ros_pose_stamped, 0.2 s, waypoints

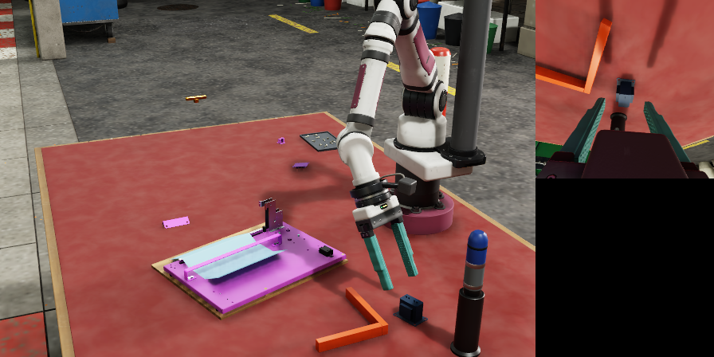R 229 316 831, -17 44 -88, -93 -36 0, 58. Camera 795 1218 1456, -31 -87 -38, -94 34 -2
pose: {position: {x: 0.2290, y: 0.3158, z: 0.8306}, orientation: {x: -0.799, y: 0.549, z: 0.202, w: 0.138}}
gripper: {position: 0.0582}

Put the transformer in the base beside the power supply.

pose: {position: {x: 0.2212, y: 0.3355, z: 0.8288}, orientation: {x: -0.797, y: 0.547, z: 0.211, w: 0.145}}
gripper: {position: 0.0632}
